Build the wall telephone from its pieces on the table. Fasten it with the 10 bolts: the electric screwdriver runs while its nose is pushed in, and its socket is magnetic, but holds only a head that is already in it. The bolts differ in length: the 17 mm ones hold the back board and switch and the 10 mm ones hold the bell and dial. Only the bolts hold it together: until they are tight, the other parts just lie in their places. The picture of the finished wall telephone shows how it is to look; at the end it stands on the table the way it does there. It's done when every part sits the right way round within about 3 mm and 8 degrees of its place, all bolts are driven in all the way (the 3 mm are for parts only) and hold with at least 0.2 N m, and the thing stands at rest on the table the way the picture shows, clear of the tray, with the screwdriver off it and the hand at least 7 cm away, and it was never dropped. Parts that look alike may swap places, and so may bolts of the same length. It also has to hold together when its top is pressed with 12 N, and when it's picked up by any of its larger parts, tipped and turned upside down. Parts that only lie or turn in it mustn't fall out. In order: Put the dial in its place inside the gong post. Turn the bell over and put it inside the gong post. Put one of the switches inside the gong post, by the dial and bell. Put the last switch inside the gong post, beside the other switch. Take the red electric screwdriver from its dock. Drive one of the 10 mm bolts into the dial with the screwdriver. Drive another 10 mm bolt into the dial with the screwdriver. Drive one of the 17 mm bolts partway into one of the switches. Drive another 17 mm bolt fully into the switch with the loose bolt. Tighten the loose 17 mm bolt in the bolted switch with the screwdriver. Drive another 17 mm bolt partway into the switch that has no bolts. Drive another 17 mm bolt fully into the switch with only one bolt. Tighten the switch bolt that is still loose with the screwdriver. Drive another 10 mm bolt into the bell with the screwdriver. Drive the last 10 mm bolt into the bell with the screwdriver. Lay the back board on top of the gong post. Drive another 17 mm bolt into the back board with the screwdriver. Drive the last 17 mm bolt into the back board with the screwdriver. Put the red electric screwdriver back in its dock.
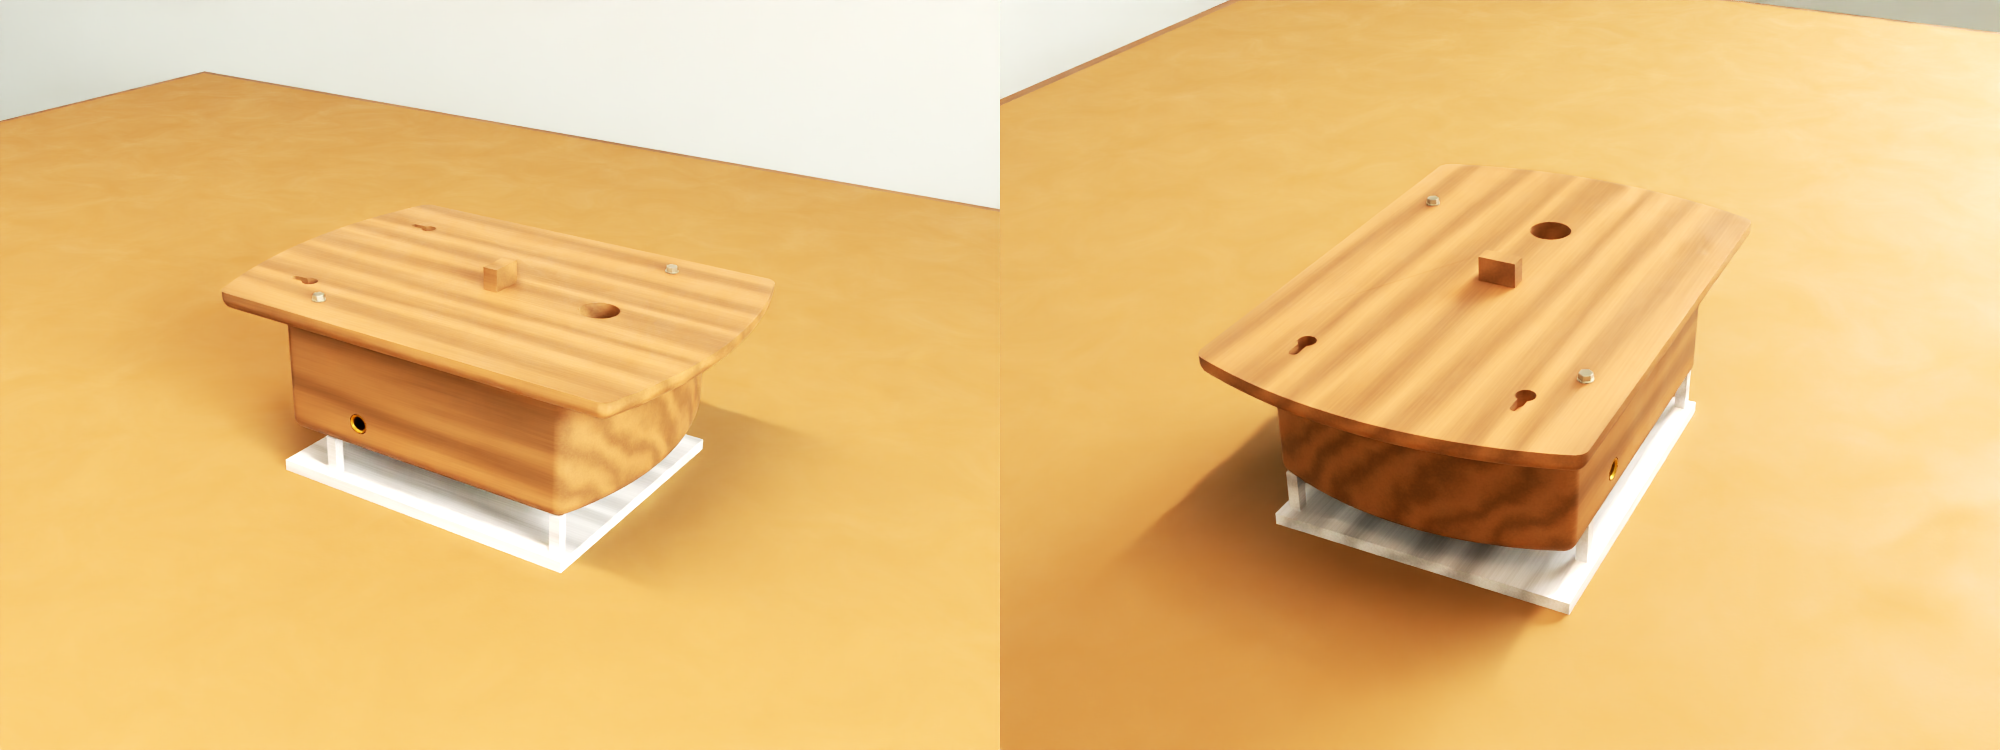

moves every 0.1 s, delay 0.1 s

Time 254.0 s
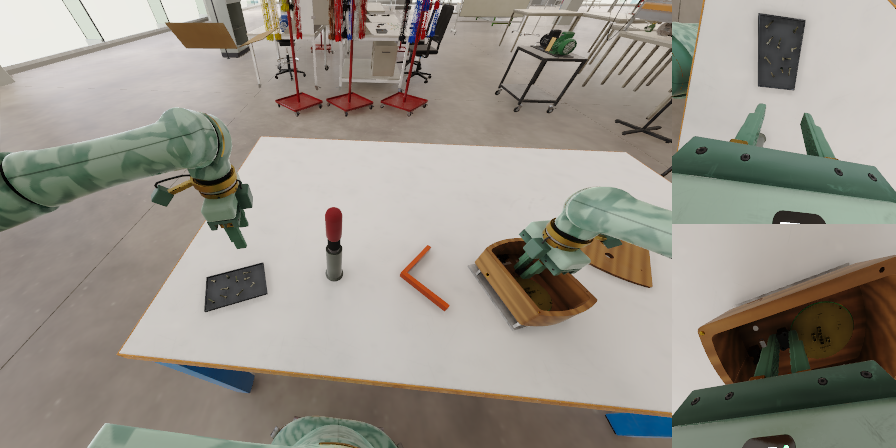C547 R616623322500600500511500401015e631547255 L449594327500600500479500598050e387543290 E506548

R500501500500500500500
R500501500
hold
hold
R500501500
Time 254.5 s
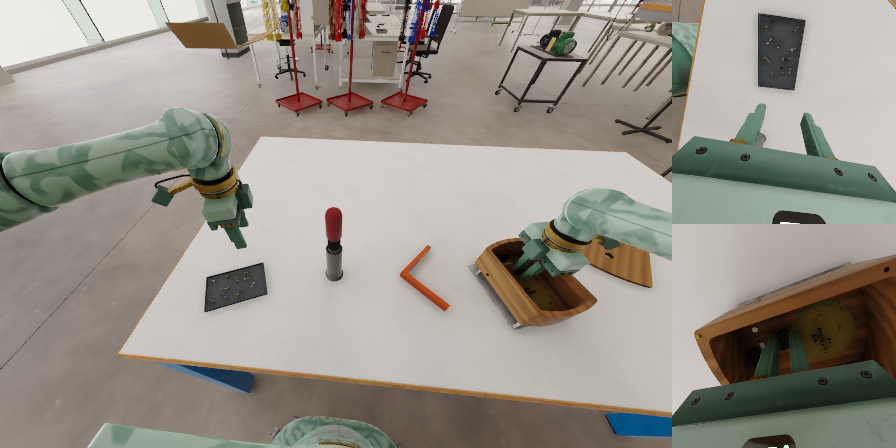C547 R616624323500600500511500401015e631548255 L449594327500600500479500598050e387543290 E506548

hold
hold
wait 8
R500499499500500500509
hold
hold
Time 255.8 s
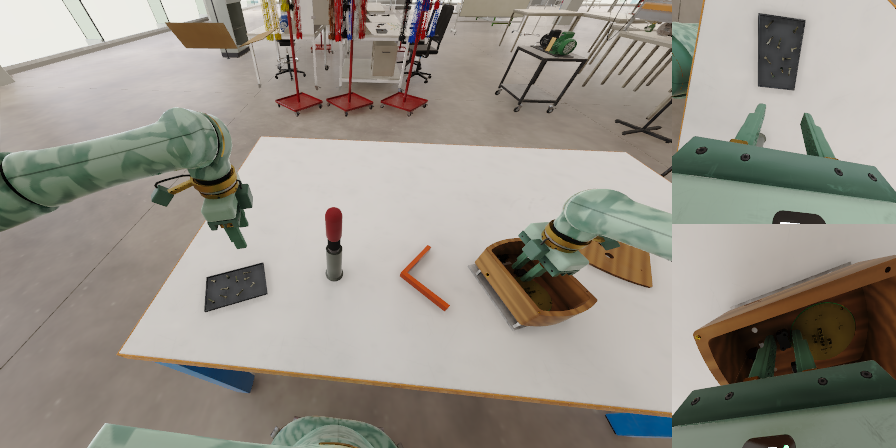C547 R616624322500600500511500401024e631548255 L449594327500600500479500598050e387543290 E506548

R499500500
hold
hold
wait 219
R500495500
R501485500 L498500500
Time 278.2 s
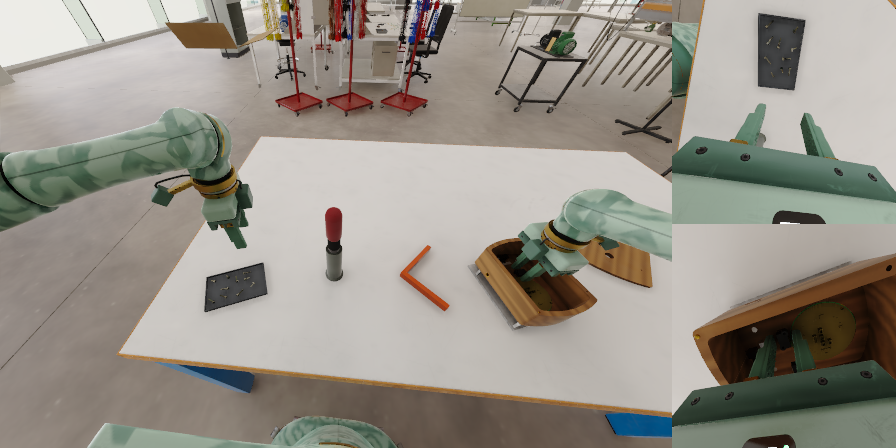C547 R616623323500600500511500401024e631548255 L449594327500600500479500598050e387543290 E506548

R501475499 L496499500
R500469499 L495499499
R500467499 L495499499
R499466500 L495500500
R499463500 L495500500
